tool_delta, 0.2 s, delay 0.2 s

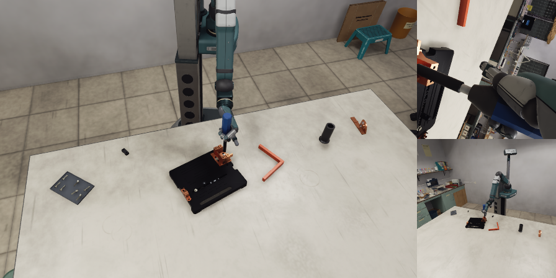R 41 883 729, -57 44 -70, 77 0 -63, 0, tips 67 96 78, 21 34 82, 4 31 72. Base. Camera 1047, 0 76 65, 100 0 0

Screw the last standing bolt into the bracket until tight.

R469502506501501501500t497500502i501500489m501503490 B500500500
